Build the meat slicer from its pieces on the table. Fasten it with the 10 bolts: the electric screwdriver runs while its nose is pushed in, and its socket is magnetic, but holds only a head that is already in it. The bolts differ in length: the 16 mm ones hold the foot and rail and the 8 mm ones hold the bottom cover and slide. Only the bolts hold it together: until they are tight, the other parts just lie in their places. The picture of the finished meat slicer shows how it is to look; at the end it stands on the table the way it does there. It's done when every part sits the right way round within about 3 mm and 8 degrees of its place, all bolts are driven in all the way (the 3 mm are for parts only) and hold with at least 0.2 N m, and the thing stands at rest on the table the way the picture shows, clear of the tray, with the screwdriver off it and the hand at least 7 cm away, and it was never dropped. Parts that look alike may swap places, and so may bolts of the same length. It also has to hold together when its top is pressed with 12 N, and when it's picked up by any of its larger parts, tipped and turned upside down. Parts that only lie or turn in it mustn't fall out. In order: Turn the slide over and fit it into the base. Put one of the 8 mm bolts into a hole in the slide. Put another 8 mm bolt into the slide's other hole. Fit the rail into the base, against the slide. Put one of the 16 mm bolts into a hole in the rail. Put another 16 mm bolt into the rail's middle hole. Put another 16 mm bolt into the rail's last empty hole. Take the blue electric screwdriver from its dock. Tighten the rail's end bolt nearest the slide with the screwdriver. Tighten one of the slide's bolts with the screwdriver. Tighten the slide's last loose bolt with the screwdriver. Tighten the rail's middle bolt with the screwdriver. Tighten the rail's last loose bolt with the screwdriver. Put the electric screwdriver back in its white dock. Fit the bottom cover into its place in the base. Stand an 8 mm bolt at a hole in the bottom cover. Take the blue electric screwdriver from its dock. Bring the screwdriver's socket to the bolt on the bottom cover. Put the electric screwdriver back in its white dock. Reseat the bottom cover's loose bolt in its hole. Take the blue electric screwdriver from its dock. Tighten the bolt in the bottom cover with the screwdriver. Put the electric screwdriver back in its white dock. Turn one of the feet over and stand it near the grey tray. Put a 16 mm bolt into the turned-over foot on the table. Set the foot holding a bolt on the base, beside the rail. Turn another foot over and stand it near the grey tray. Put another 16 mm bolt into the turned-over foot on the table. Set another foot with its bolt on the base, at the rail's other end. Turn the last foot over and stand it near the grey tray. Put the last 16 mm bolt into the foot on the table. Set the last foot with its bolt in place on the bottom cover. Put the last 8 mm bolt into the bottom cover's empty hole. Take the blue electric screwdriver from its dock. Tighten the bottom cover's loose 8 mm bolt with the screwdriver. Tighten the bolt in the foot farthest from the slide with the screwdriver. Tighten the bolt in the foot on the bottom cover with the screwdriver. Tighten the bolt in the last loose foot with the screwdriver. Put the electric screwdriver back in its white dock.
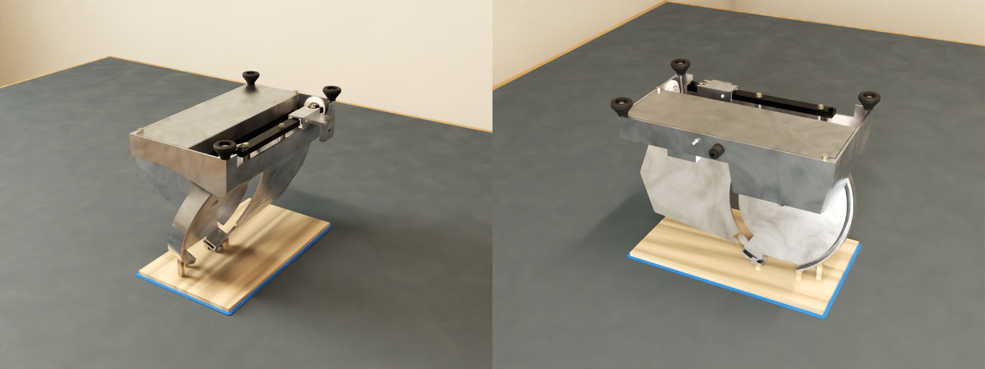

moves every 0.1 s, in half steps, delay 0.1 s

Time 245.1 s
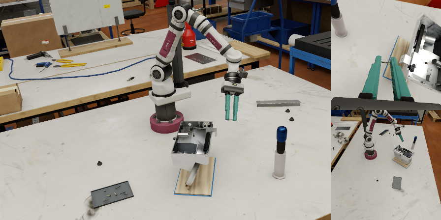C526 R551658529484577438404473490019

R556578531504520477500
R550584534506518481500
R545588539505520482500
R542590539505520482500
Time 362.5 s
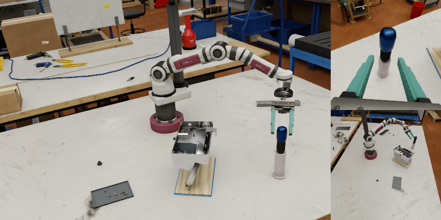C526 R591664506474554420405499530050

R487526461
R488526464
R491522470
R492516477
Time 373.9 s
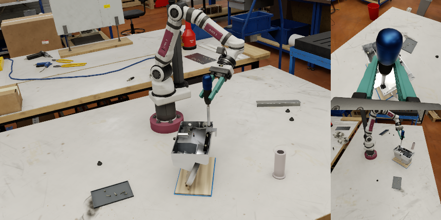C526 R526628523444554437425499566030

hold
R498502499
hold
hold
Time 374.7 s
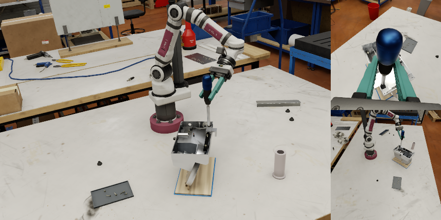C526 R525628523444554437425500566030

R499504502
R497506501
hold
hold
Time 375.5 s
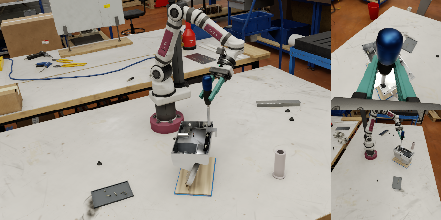C526 R525629523444554437425500566030

R500506500
hold
hold
hold
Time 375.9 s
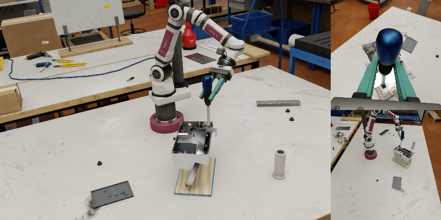C526 R525629523444554437425499566030

hold
hold
hold
hold
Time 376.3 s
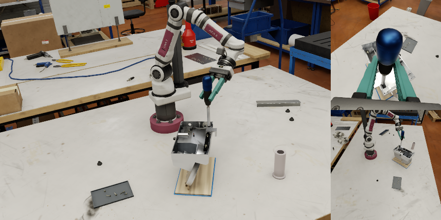C526 R525629523444554437425499566030

hold
hold
hold
R498504499
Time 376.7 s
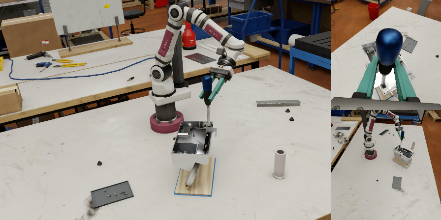C526 R525629523444554437425500566030

hold
R499504502
R499504502
hold
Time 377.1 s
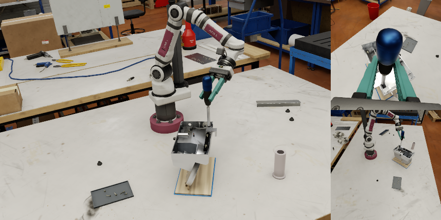C526 R525629523444554437425500566030

hold
R497506501
hold
hold
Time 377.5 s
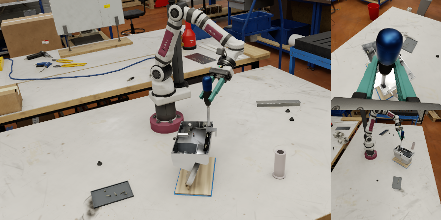C526 R525630523444554437425500566030

hold
hold
hold
hold
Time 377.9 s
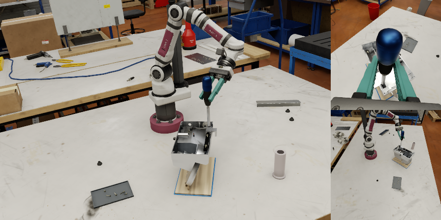C526 R525630523444554437425500566030

hold
hold
hold
hold
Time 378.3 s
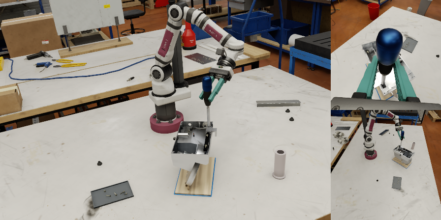C526 R525630523444554437425500566030

hold
R500506500
hold
hold
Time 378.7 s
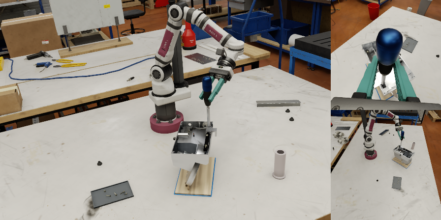C526 R525630523444554437425500566030

R497506501
hold
hold
hold
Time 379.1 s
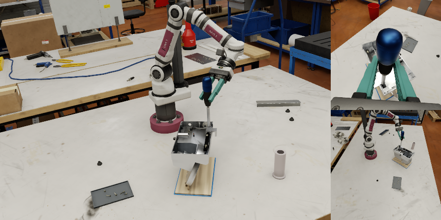C526 R525630523444554437425500566030

hold
R500506500
hold
R497506501
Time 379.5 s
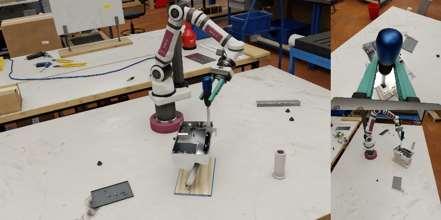C526 R525630523444554437425500566030

hold
hold
hold
R500506500
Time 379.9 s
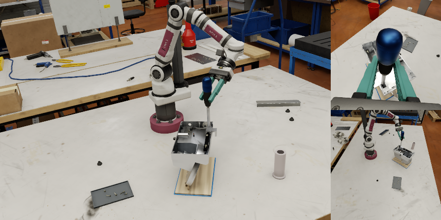C526 R525630523444554437425500566030

hold
hold
R497506501
hold
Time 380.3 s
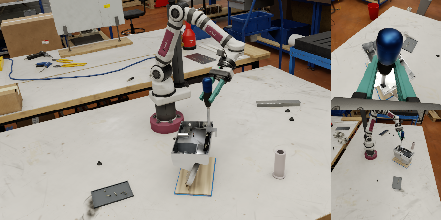C526 R525631523444554437425500566030

hold
hold
hold
R500506500
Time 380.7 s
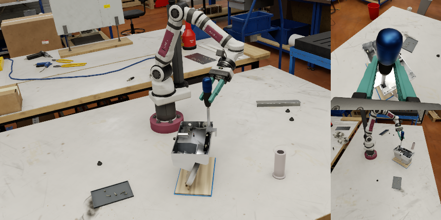C526 R525631523444554437425500566030

hold
R497506501
R497506501
hold
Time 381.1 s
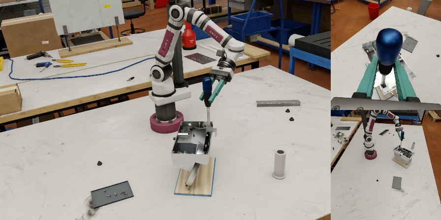C526 R525631523444554437425500566030

hold
hold
R497508501
hold
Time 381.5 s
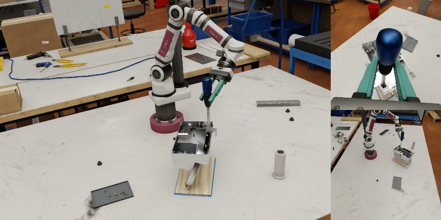C526 R525631523444554437425500566030

hold
hold
hold
hold
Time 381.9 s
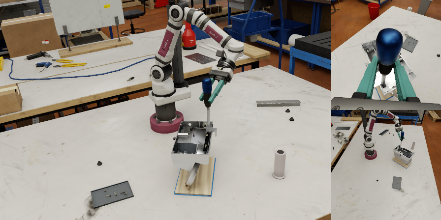C526 R525631523445554436425500566030

R499506502
hold
hold
hold
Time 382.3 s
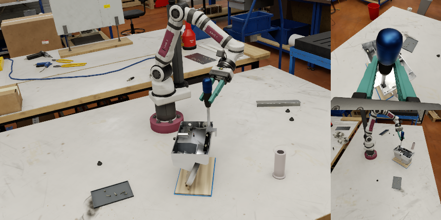C526 R525631523444553437425500566030

hold
hold
hold
hold
hold
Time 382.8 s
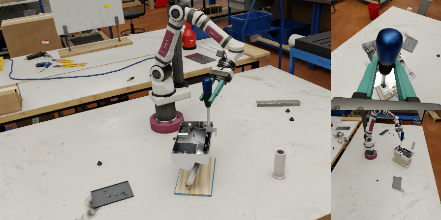C526 R525631523444553437425500566030

hold
hold
hold
hold
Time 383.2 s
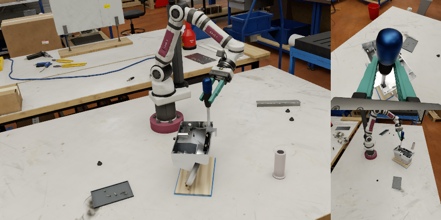C526 R525631523444553437425500566030

R497504501
R497502501
R497494501
R497486501
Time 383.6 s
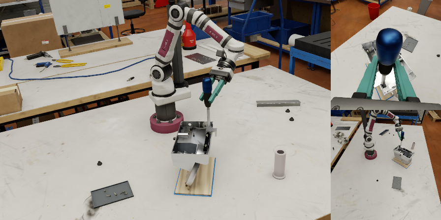C526 R525631523444554437425500566030

R490478501502502501500
R478470502501506503500
R462468502499508502500
R446470502500510500500
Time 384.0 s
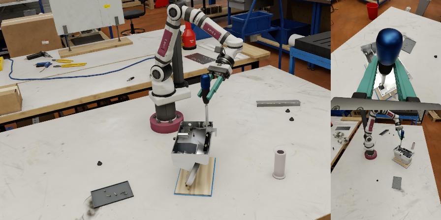C526 R522626523442554439427499568030

R436478504500514500500
R436488504500514500500
R449498506499512502500
R463506505502508501500
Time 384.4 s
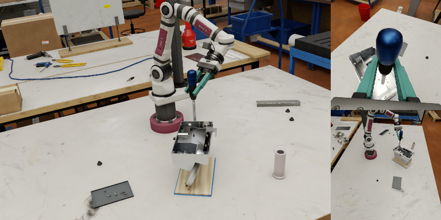C526 R509622524438555444433499574030

R480510503502504501500
R492510502500502500500
hold
hold
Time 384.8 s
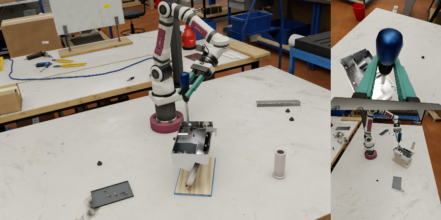C526 R505624524436555446435499576030

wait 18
R500500500
R500504500
R500510500
R502520501
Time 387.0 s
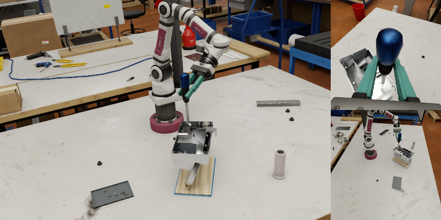C526 R505626524436555446435499576030

R502530501
R500530500
R500524500
R502518501
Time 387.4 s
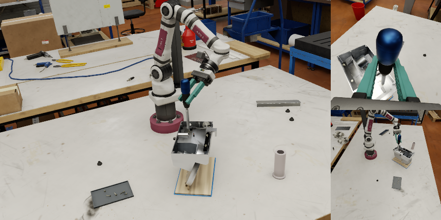C526 R505632524436555446435499576030

R502510501
R500506500
R500504500
hold
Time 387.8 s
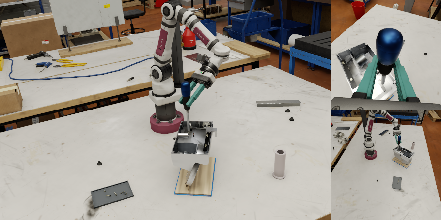C526 R505633525436555446435499576030

hold
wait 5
R500504500
hold
hold
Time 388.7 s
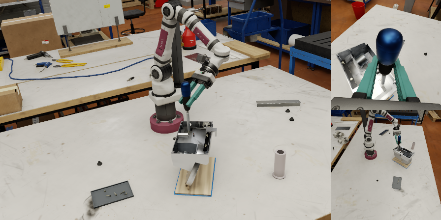C526 R505633525436555446435499576030

hold
R500504500
hold
hold
R498504499
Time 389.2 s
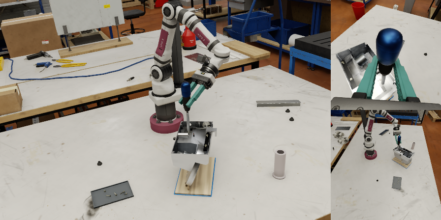C526 R505634524436554446435499576030

hold
hold
R500504500
hold
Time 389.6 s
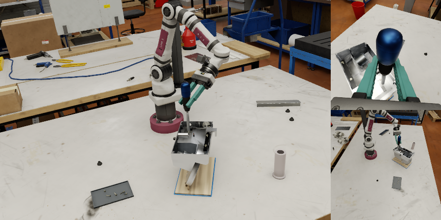C526 R505634524436555446435499576030

hold
hold
hold
hold
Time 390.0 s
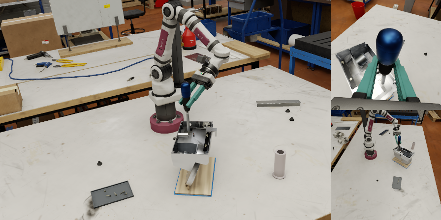C526 R505634524436554446435499576030

hold
hold
hold
hold
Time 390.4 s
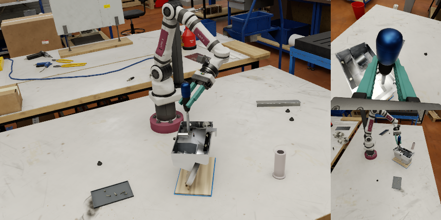C526 R505634524436554446435499576030

hold
R500504500
hold
hold
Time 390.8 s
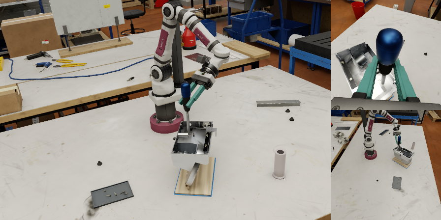C526 R505634524436554446435499576030

hold
R500504500
hold
hold
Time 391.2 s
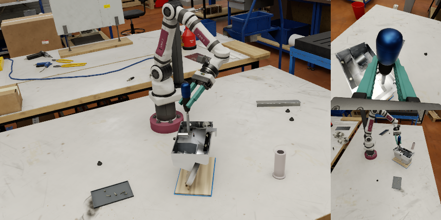C526 R505634524436554446435499576030

hold
hold
R499504502
hold
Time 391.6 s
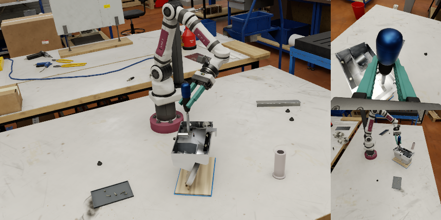C526 R505634524436554446435499576030

hold
hold
R500504500
hold
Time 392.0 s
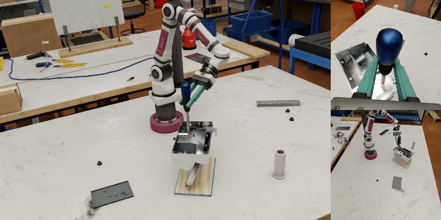C526 R505635525436554446435499576030

hold
hold
R500504500
hold
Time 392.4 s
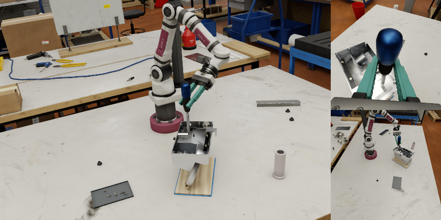C526 R505635524436554446435499576030

hold
hold
hold
R499504502
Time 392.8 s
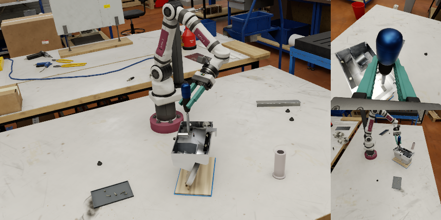C526 R505635524436554445434499575030

hold
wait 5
R500502500
R498500499
R498494499
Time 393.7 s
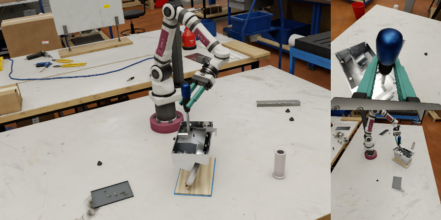C526 R505635524436554446435499576030

R499486502
R500474500
R501464498
R499460493
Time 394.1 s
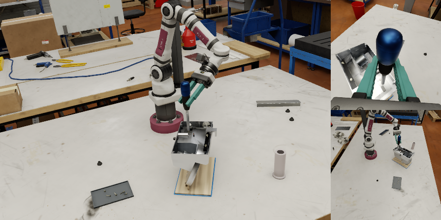C526 R505631524436555446435499576030

R499460490
R497468489
R497480489
R499492490
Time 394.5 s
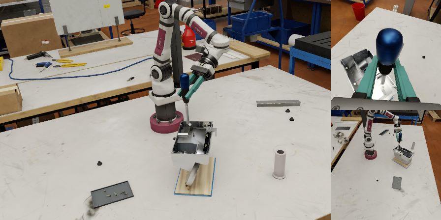C526 R505624523436555446435499576030

R500502496
R501506498
hold
hold
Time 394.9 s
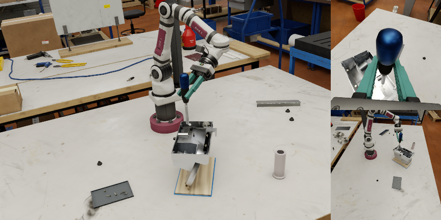C526 R505624521436555446435499576030

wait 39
R500502500
R500506500
R500514500
R500524500
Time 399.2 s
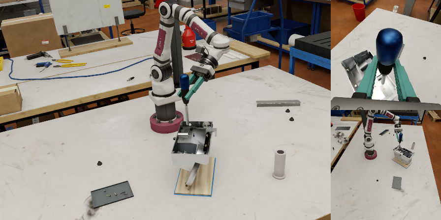C526 R505625521436555446435499576030

R500530500
R500528500
R500522500
R502514501
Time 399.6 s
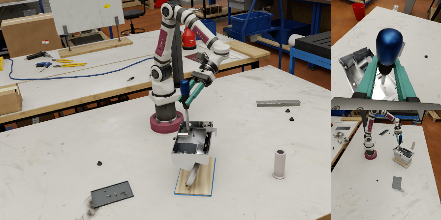C526 R505631521436554446435499576030

R502508501
R500504500
hold
R500500500
